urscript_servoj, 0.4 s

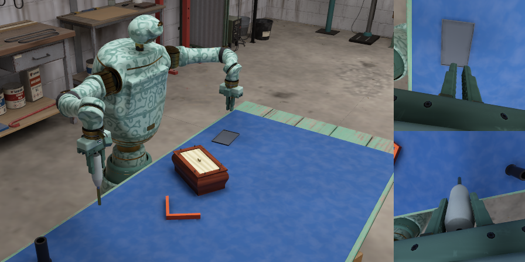R joints 121 72 -94 54 136 -135 32, 458 -648 287, 0 0 -100, -1 -100 0, 37. L joints 95 60 -82 118 128 -115 6, 448 274 173, -1 0 -100, 100 0 -1, 11. Torso joints 258. Base. Camera 1442 -1538 1087, -49 74 -45, 83 56 2
servoj([2.1202, 1.2598, -1.6363, 0.9338, 2.3758, -2.3611, 0.5504]) # right
rq_move(170) # right
servoj([1.6659, 1.0557, -1.4286, 2.0623, 2.2274, -2.0105, 0.1016]) # left
rq_move(230) # left
set_torso([0.258])
set_base([0.000, 0.000, 0.0000])

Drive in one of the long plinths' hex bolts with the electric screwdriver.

servoj([2.1227, 1.2604, -1.6360, 0.9318, 2.3779, -2.3651, 0.5510]) # right
rq_move(193) # right
servoj([1.6669, 1.0555, -1.4293, 2.0651, 2.2278, -2.0112, 0.1051]) # left
set_base([0.006, 0.026, 0.0000])
